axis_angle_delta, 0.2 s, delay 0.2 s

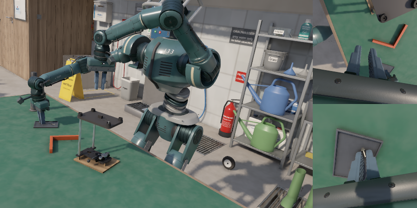R 467 -432 776, -14 0 -99, 0 -100 0, 8. L 380 -83 1047, -1 -4 -100, 92 -39 0, 16. Base. Camera 1056 824 1348, -73 -62 -30, -67 73 13

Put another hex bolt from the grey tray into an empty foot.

right position: 0.0 0.0 0.0; gripper: 0.9
left position: -2.1 -4.0 -0.3; rotation: 0.27 -0.09 0.96 7.9
base: 0.0 0.0 0.0
